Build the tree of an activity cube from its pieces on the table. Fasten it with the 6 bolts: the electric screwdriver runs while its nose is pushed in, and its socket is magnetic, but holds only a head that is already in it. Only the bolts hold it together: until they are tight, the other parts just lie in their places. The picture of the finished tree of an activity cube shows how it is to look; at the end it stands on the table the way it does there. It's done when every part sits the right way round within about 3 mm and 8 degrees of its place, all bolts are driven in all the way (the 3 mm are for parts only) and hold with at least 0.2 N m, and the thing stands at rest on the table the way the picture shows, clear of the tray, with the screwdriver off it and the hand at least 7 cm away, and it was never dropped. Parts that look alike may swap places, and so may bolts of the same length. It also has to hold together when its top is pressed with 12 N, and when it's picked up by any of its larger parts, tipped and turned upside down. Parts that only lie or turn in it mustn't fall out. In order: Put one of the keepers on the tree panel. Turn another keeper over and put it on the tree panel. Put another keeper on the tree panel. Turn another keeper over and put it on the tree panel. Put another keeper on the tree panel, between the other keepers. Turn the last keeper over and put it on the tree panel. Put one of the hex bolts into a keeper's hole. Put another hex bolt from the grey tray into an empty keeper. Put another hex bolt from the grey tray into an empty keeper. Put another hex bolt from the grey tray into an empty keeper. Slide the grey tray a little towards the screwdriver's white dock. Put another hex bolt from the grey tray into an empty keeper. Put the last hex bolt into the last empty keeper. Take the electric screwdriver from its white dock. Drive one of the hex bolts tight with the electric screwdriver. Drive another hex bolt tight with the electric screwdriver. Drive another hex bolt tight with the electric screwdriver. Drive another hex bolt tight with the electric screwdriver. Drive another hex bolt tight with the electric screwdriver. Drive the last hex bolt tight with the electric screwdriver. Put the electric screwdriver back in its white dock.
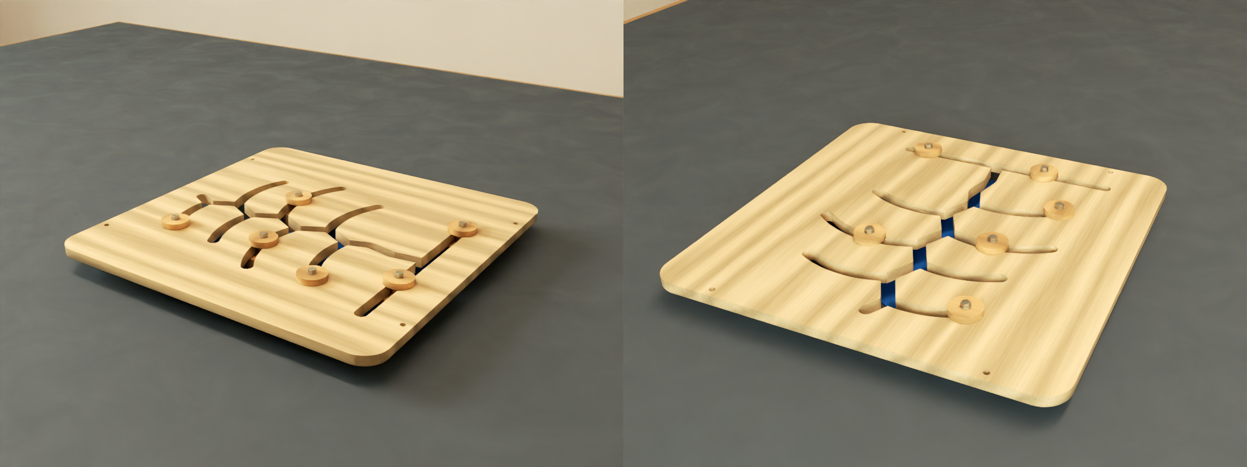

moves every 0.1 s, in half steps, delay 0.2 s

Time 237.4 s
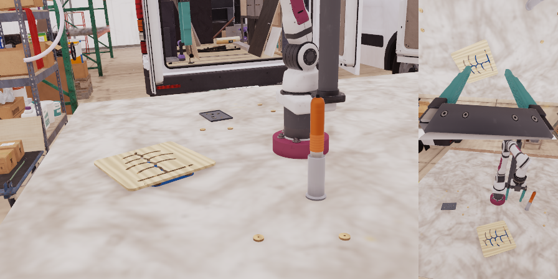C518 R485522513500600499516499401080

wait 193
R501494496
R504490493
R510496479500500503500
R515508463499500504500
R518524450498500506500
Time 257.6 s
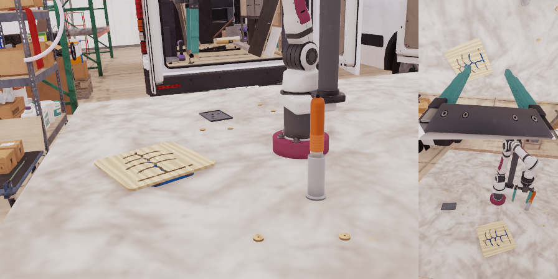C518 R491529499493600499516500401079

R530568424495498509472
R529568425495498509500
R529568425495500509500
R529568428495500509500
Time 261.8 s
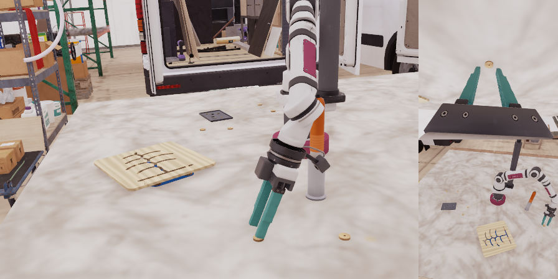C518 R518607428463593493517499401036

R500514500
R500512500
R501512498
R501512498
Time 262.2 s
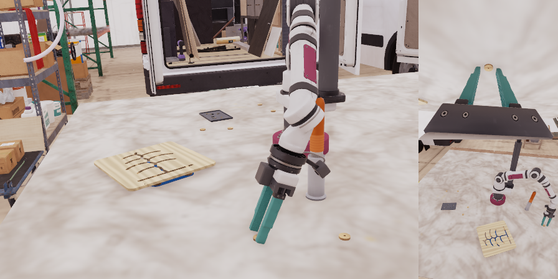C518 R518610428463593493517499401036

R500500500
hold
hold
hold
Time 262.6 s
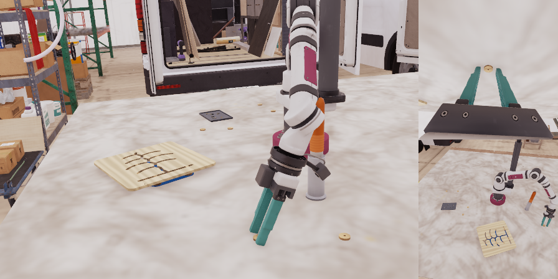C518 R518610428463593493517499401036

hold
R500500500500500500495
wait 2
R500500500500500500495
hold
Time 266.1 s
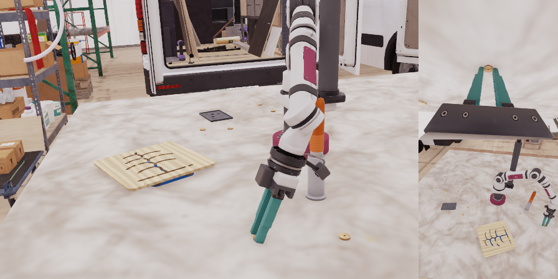C518 R517609428463593493517499401021

R468474538
R453474552
R444474563
R438474571502502501500
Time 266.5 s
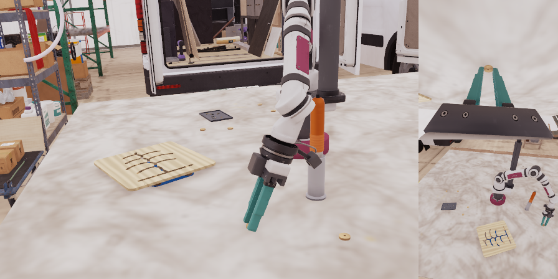C518 R512604435463593492517498402021

R437478575502504501500
R437482575
R438484576
R439486579503502500500
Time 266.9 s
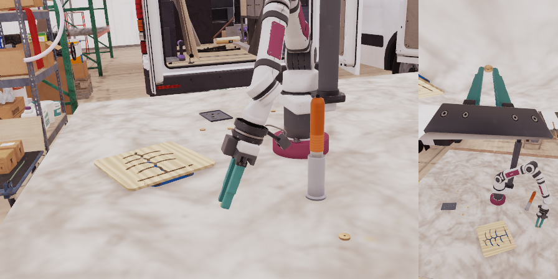C518 R499599450463593492516498401021

R436486582
R433488582503504503500
R433492582
R435494581502502501500
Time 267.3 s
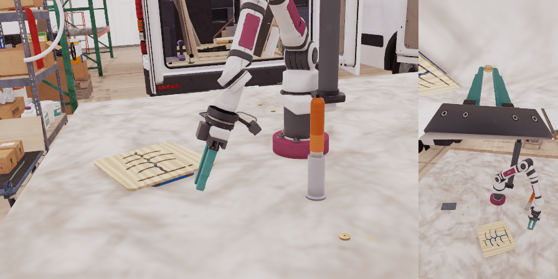C518 R486596467463593493515498401021

R435496581
R433498580502502501500
R436498579
R436496579
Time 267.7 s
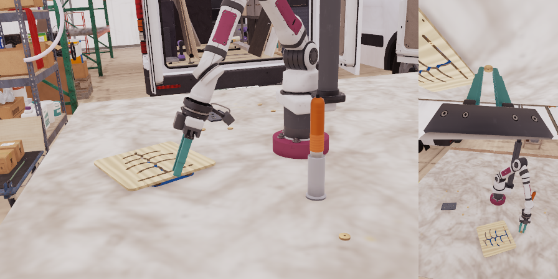C518 R472595485463593493514498401021

R434494578502502501500
R431496578503504500500
R430498577
R430498577
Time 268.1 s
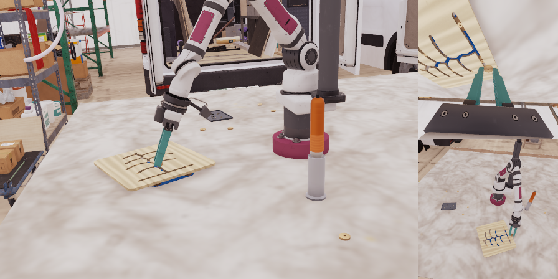C518 R458594502463593494513498401021

R433500580500502503500
R433504580
R437508575
R442510572503502503500
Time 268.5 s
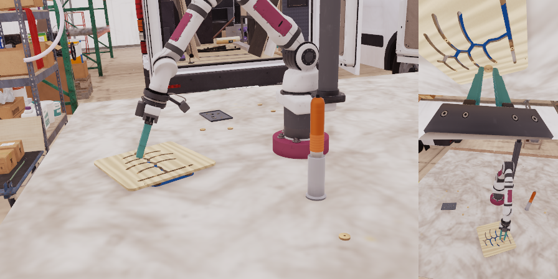C518 R444594519464593494512498401021

R451512561
R460514550502502501500
R468516538
R474518528
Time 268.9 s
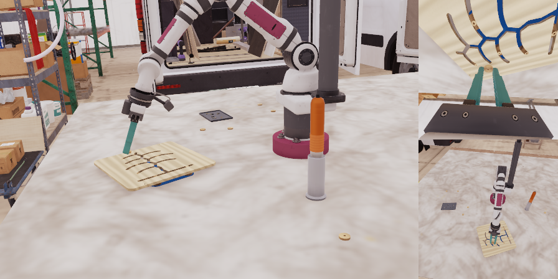C518 R433597532463593495511499401021

R482518519
R491514511
R496508505
hold
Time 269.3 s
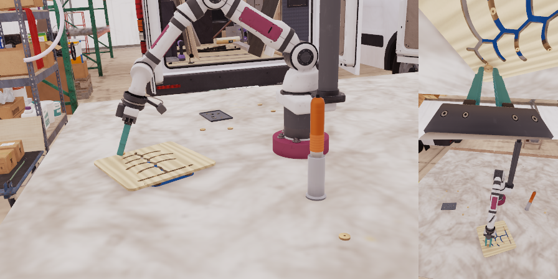C518 R428601538463593495511499401021

hold
hold
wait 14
R500504500
R501510498
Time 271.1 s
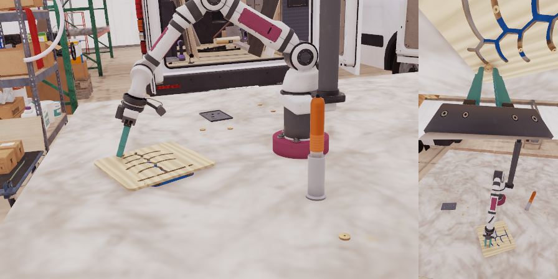C518 R428601538463593495511499401021

R501512498
R501510498
R501508498
R501510498
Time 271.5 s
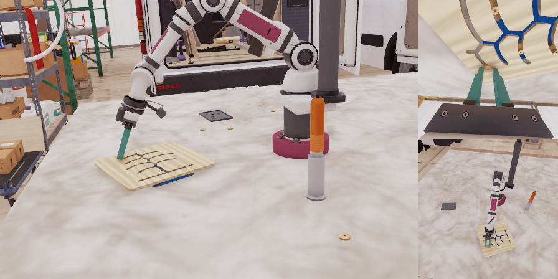C518 R428604538463593495511499401021

R503510500
R500500500
hold
hold
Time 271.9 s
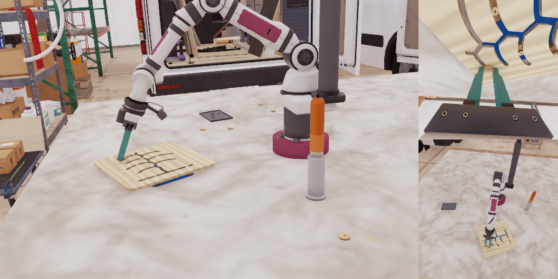C518 R428604538463593495511499401021

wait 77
R500500500500500500515
R500500500500500500511
hold
hold
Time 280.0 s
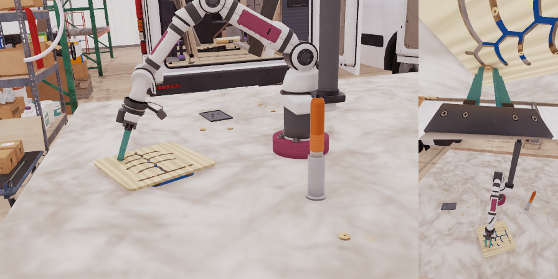C518 R428604538463593495511499401024

R502496501
R502488504
R508482512
R516478524
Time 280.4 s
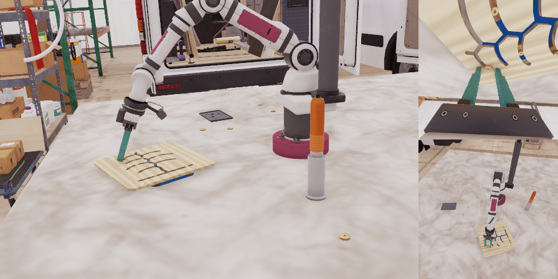C518 R428603538463593495511499401032

R525476539
R536478554500504500500
R545482567501506498504
R555486578501504498500
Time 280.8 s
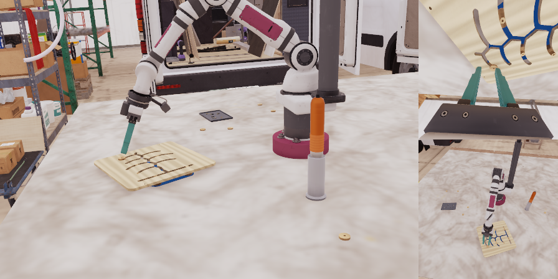C518 R432598545462593495511499401032

R561492586501504498500
R562496591501504498500
R562498591501504498500
R562500591501504498500
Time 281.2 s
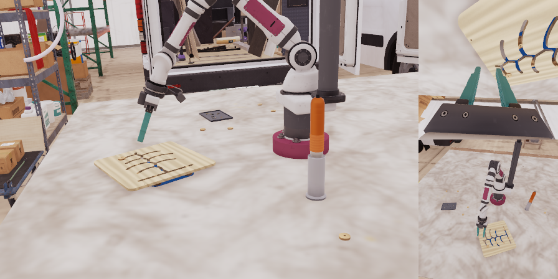C518 R444596561462592496507499400036

R563506590501504498500
R560510590501506498500
R561512588
R564512588501504498500
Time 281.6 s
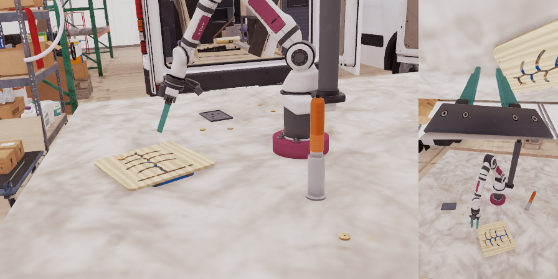C518 R457595581461592497505499400036

R563512587501504498500
R560516587501506498500
R557520582
R556522573503504497500
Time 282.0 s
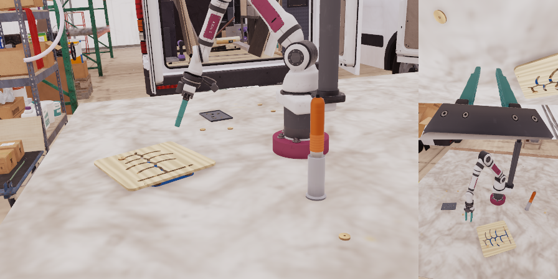C518 R470597599461592498502498400036

R548522564503504497500
R539522556501504498500
R531522547
R524520533
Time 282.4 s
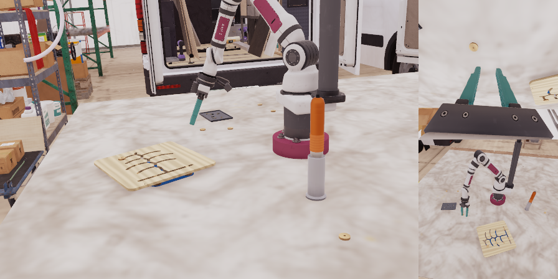C518 R481601615462592499499499400036

R516518521
R508514512
R502510507
hold
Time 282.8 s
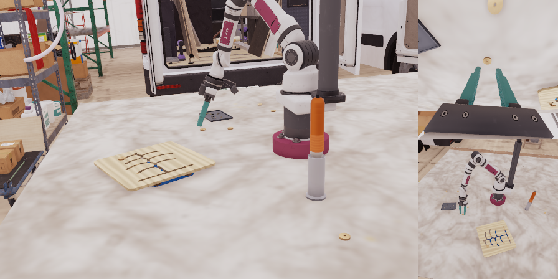C518 R485606621462592499499499400036

R500502500
hold
R500500500500502500500
hold
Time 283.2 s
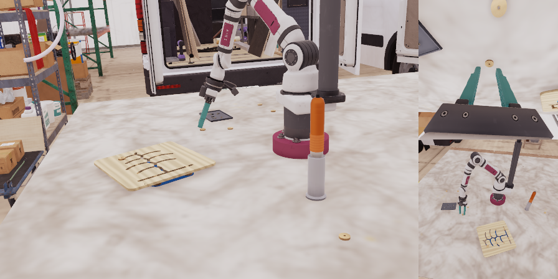C518 R485607622462592500498499400036

hold
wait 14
R501502498
R503506500
R506510500
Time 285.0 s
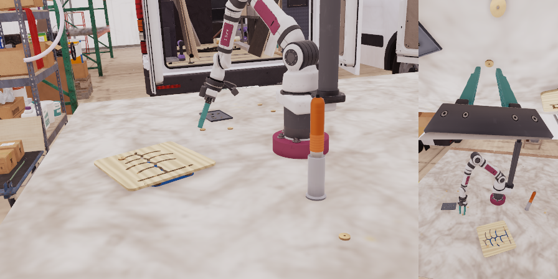C518 R485607622462592500498499400036

R506512500
R504512498
R504510498
R506510500
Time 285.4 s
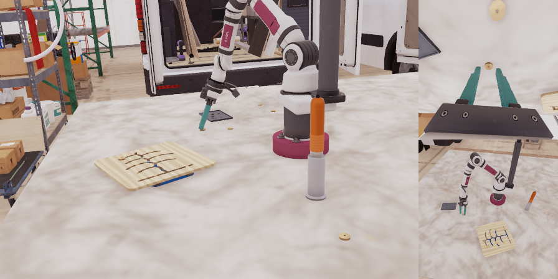C518 R486609621462592500498499400036

R504510501
R500500500
hold
hold
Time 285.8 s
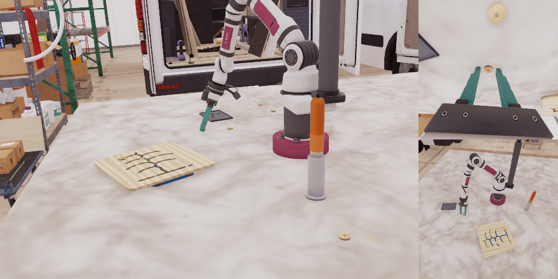C518 R487610621461592500498499400036

hold
hold
R500500500500500500495
hold
hold
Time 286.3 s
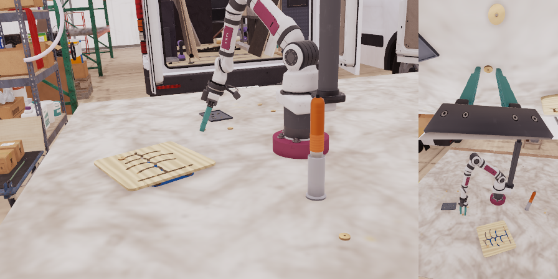C518 R487610621462592500498499400035

R500500500500500500495
hold
R500500500500500500495
hold
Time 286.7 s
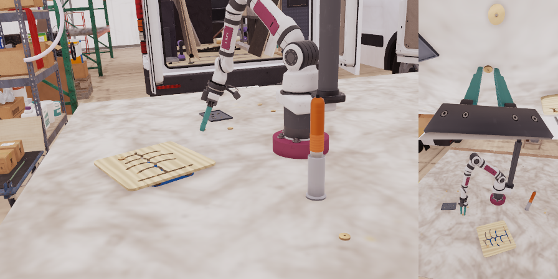C518 R487610621462592500498499400026

R500500500500500500495
hold
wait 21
R499496502
R499490502
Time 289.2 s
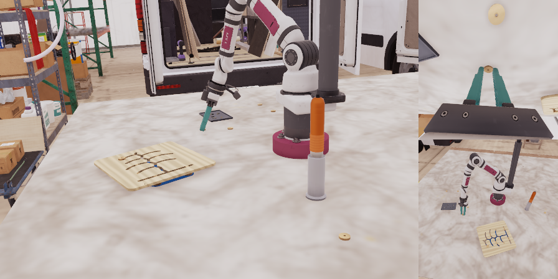C518 R487610621462592500498499400021

R500486500500498497500
R500486500501498493500
R498486499501496490500
R498486499499494486500
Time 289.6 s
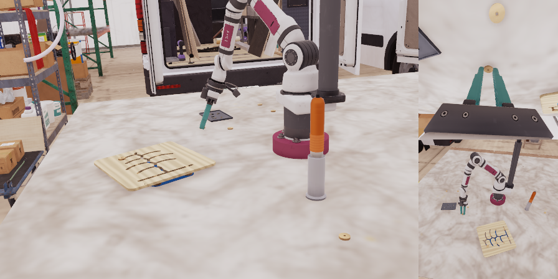C518 R487607621464593500498499400021

R497486500500494482500
R498486499501492477500
R498488499502488470500
R500490500501486464500
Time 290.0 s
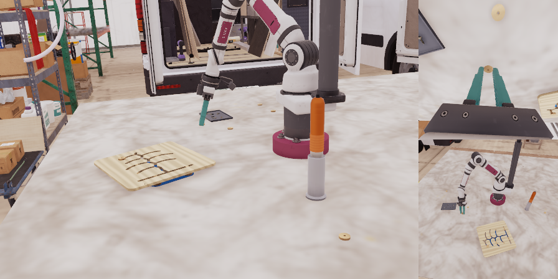C518 R486604621477597498503499400021

R500492500505484457500
R500494500507480454500
R499494502510480451500
R499496502512480452500
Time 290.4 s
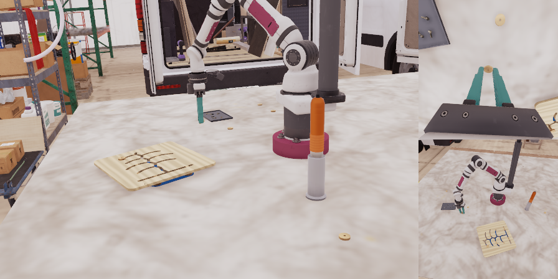C518 R486602621508600500516499401021

R499498502513480453500
R500500500513480453500
R500502500516482453500
R500506500517480455500
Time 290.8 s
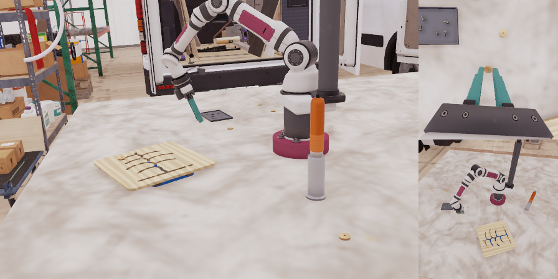C518 R486601621541590512530500404021

R500508500519480453500
R500508500520480454500
R502510501521482460500
R502510501518484466500
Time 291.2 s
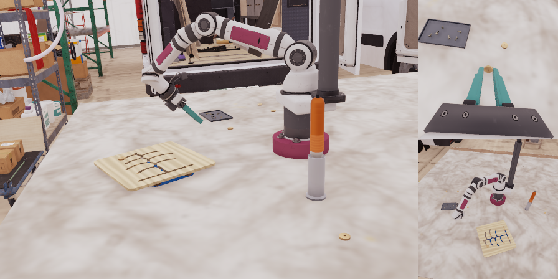C518 R485603621566568531543500409021

R499512502515486470500
R499512502513488475500
R499512502512490479500
R499512502510492485500
